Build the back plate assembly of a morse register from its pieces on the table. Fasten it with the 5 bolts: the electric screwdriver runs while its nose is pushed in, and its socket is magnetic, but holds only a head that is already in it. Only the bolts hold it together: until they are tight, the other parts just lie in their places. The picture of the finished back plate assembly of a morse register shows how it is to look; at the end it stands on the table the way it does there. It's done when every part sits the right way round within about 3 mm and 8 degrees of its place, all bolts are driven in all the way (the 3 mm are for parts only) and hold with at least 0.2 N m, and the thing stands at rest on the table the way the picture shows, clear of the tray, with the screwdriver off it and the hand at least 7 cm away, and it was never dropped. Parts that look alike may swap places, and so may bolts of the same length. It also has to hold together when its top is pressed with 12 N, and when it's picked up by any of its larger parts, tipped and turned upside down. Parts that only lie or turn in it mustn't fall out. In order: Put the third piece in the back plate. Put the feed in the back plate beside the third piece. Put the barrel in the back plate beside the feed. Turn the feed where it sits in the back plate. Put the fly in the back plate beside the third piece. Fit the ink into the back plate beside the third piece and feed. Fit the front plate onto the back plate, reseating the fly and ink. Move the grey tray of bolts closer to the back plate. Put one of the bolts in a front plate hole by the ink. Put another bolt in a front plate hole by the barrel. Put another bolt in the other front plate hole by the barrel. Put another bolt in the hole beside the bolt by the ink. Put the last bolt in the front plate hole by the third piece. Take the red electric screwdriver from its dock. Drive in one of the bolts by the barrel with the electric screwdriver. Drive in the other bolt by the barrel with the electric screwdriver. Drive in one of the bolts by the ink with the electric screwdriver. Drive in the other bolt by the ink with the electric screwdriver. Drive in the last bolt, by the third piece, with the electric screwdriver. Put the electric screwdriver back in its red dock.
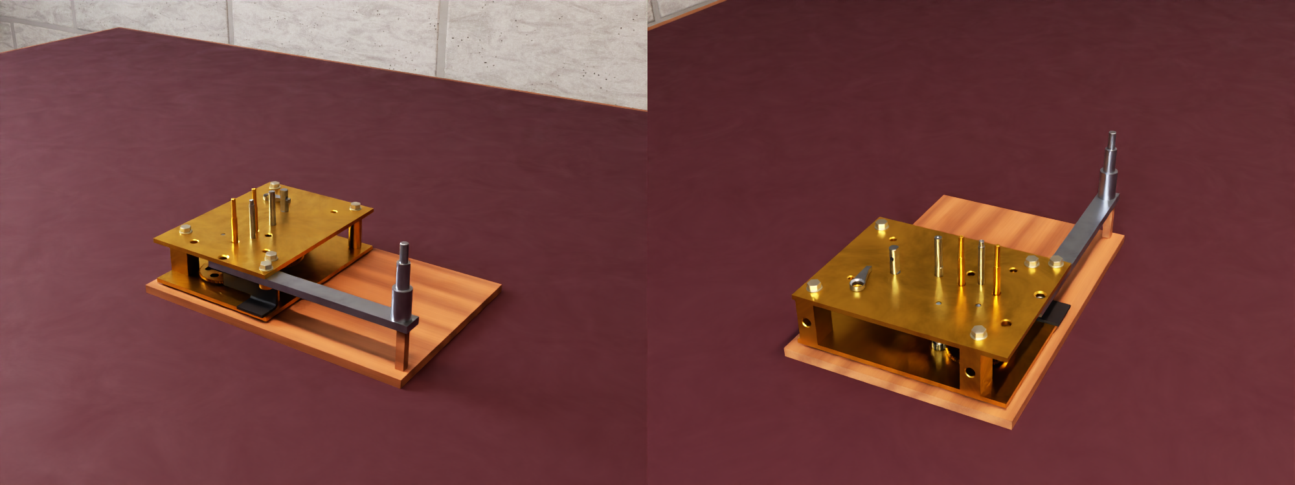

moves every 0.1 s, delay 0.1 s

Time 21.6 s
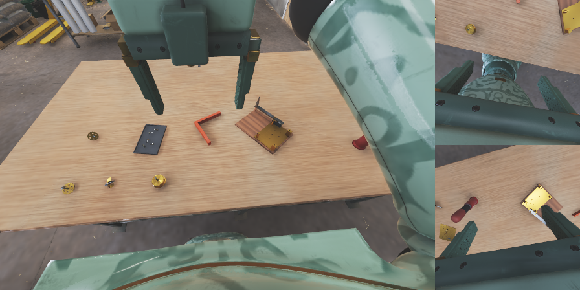C557 R592535315500600499400500491110e529511303 L489541293499600501600500508110e420485281

B491548500
B490552500
B489555500
B489558500
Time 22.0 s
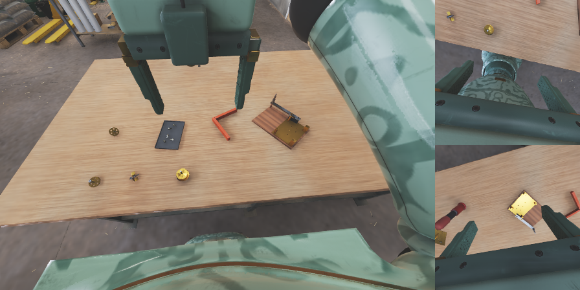C557 R592535315500600499400500491110e530511304 L489541293500600501600500508110e421485281

B489559500
B488559500
B488560499
B489558500
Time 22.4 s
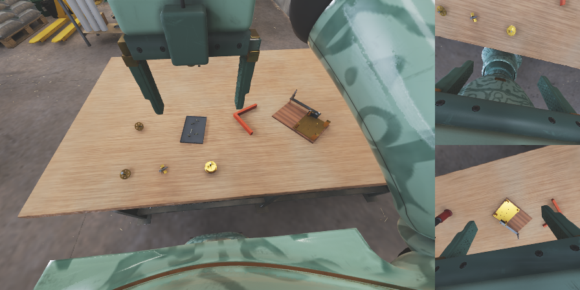C557 R592535315500600499400500491110e530511304 L489541293500600501600500508110e421485281

B489557500
B489553500
B490550500
B491545500
